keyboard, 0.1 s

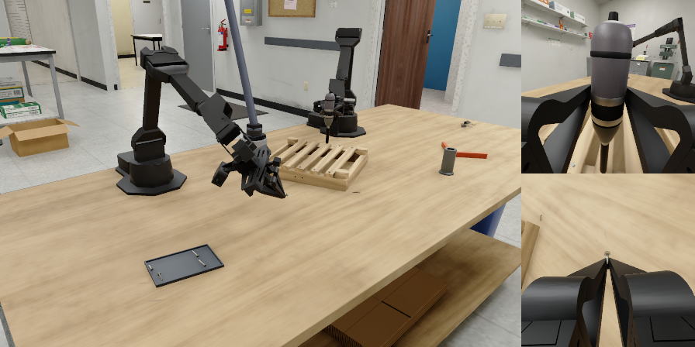R 47 408 874, 58 80 15, -16 29 -94, 2. L 249 334 1437, -33 -7 -94, -94 0 33, 35. Camera 512, 0 37 93, 100 0 0

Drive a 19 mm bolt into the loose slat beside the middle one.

R> d15 r7 w14 q2 l3 x2 L> x10
